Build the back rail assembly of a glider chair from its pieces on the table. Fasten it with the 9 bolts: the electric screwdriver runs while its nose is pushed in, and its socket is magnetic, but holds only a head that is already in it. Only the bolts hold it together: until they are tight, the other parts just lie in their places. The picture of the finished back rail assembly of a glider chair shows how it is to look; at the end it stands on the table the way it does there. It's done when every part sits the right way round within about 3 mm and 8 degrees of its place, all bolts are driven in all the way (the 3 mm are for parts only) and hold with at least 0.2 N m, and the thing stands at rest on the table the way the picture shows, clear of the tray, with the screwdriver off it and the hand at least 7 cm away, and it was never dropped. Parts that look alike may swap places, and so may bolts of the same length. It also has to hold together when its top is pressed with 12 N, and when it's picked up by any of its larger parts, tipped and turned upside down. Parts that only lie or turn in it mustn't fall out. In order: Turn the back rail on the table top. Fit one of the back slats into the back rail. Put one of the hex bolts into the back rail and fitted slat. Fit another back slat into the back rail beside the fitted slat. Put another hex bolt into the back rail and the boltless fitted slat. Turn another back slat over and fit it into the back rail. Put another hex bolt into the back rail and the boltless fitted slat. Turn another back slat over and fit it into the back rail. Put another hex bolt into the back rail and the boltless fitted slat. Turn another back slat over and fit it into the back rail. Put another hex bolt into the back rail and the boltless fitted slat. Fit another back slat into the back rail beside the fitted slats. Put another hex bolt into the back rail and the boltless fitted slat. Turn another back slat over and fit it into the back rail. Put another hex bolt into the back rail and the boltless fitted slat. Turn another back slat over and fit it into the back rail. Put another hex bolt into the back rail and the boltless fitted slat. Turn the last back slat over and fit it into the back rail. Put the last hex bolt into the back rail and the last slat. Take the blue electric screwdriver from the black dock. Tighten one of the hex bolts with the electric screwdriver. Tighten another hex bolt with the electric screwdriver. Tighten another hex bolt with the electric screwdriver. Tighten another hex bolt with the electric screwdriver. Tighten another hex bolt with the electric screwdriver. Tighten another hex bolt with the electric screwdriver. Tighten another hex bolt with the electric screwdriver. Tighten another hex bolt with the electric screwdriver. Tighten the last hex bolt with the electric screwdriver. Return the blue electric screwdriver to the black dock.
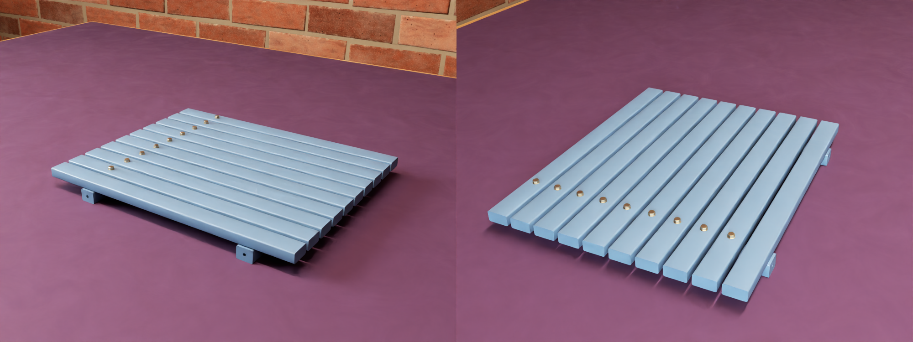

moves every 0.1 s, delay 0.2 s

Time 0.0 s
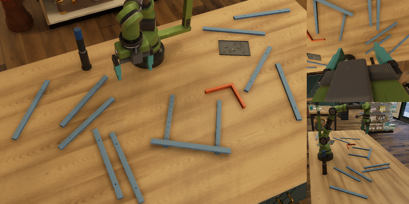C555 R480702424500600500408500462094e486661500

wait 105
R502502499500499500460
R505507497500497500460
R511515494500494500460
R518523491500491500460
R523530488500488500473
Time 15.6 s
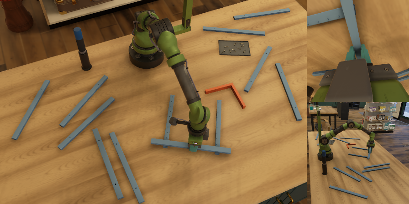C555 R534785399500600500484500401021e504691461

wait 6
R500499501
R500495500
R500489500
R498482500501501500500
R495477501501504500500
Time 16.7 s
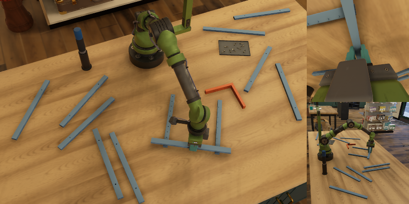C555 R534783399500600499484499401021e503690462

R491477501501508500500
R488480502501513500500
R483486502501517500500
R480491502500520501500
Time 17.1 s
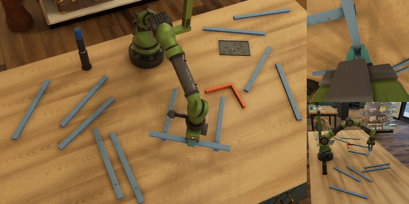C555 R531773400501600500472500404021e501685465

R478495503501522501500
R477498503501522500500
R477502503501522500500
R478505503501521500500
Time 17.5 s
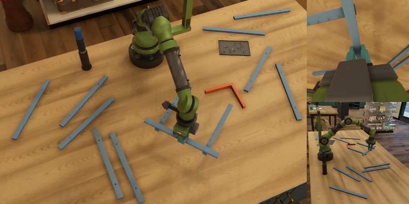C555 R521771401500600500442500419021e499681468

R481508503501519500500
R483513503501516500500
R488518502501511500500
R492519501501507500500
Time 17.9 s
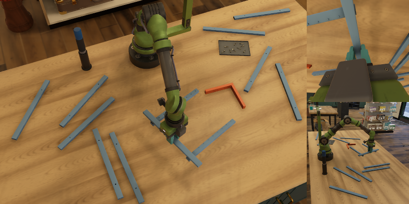C555 R512775402500600500420500440021e497681469

R497518501
R500515501
R501509500
R500505500
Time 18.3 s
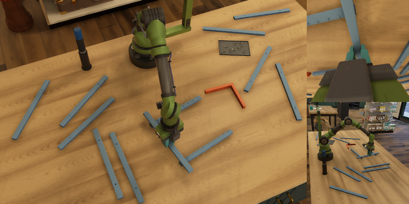C555 R510783402500600500416500445021e497683466

R500502500
R500501500
hold
hold
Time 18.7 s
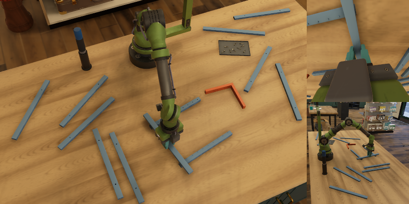C555 R510785402500600500417500445021e497684465

hold
hold
hold
hold
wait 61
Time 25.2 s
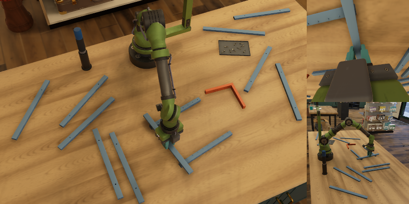C555 R510785402500600500417500445021e497684465

hold
hold
R500500500500501500523
hold
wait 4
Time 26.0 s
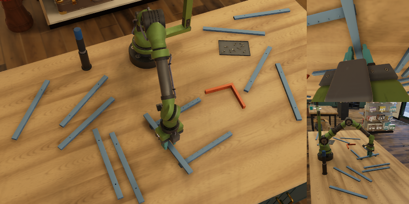C555 R510784402500600500416500445044e497684465

R500499500
R500496500
R499490500
R498483501
R492480504500501500494
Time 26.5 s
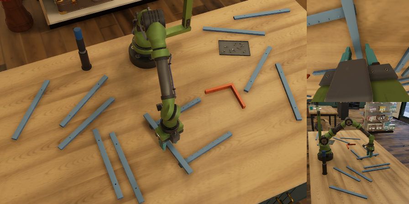C555 R510783402500600500416500445044e496683466

R483480508500503500500
R474484513500505500500
R466489518500506500504
R461493521500507500500
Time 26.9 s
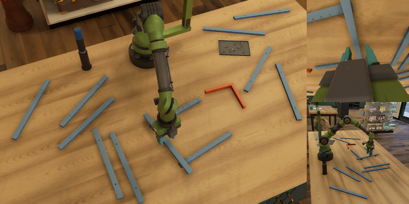C555 R505775404500600500415500448038e493677472

R458496523501508500500
R457498524501508500500
R456500523500508500500
R456499523500508500500
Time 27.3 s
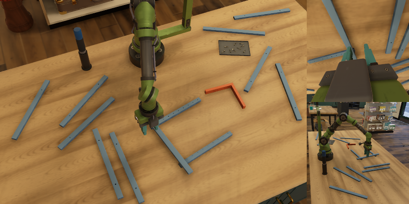C555 R487772414500600500409500458038e486671480

R456497524500508500500
R456497524500508500500
R455497522501508501500
R454498522501508501500
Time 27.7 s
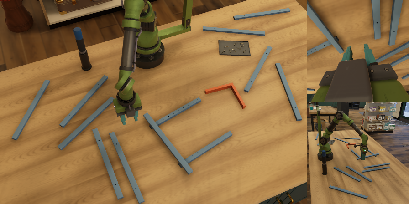C555 R467771425501600499405501470038e480667487

R456499523500508500500
R457500523500508500500
R457501524500508500500
R456501524500508500500
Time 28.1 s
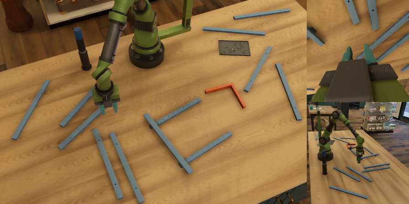C555 R447770435500600500402500482038e474666491

R457501523501508500500
R457501523501508500500
R456501522500508501500e489505497
R456501522500508501500e490507493
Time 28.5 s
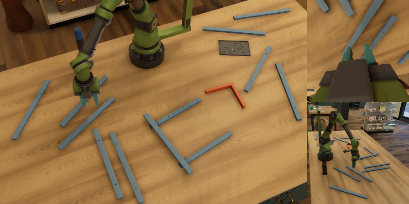C555 R428771445501600500400501494038e468667492

R457501522500508500500e489509490
R456502524500508500500e488512487
R457502523500508501500e487514484
R457503523500508501500e485517483
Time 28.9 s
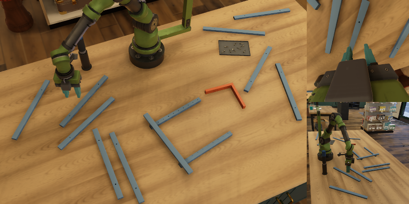C555 R408771455501600500400501507038e462671488

R456503523500508500500e481521482
R458504521500508500500e479524483
R463507519500507501500e479525486
R470511515500505501500e482523488
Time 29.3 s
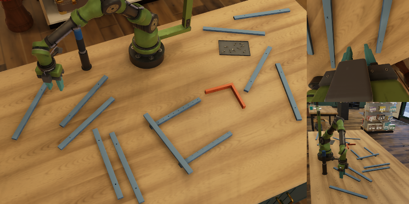C555 R389773466501600500402501519038e454680480

R480514509500503501500e486521489
R489513505500502500500
R495510503e496511493
R499506501
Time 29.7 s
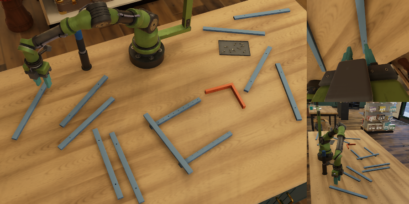C555 R377778471500600500403500526038e448689476

hold
hold
hold
hold
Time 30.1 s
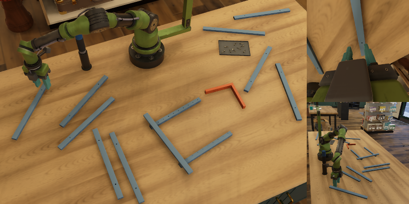C555 R377780472500600500404500526038e447691474

hold
hold
hold
hold
hold
R500501500
hold
R500500500
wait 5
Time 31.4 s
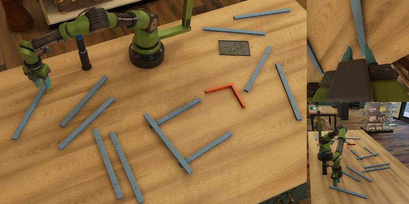C555 R377780472500600500404500526038e447691474

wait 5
R499500499
R496502495
R493504490e497512492
R490506484
R488507481e494520490
R489509483e494522489
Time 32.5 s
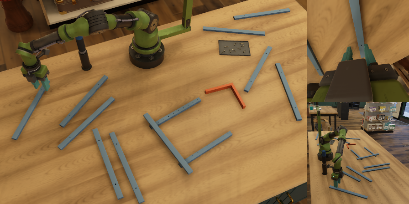C555 R374781469500600500404500526038e446695472

R491511486
R495511492500500501500e497514494
R498509498
hold
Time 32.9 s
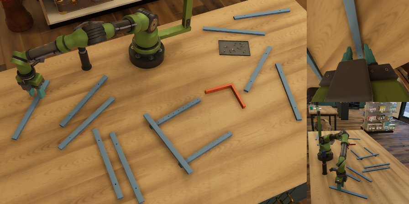C555 R370785462500600500404500526038e443704468

hold
R500500500
R500500500500500500497
hold
hold
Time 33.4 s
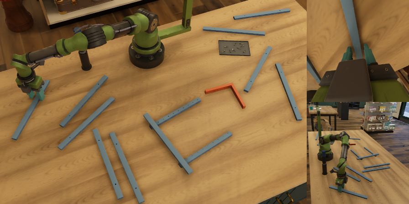C555 R370787462500600500404500526038e443704468

hold
R500500500500500500497
hold
R500500500500500500497
hold
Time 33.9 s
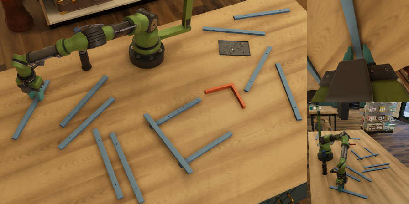C555 R370787462500600500404500527032e443704468

R500500500500500500497
hold
R500500500500500500497
hold
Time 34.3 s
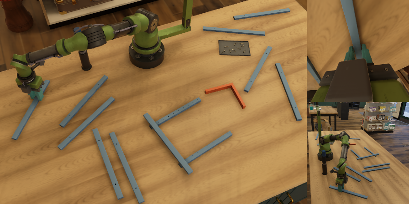C555 R370787462500600500404500527026e443704468

R500500500500500500497
hold
R500500500500500500497
hold
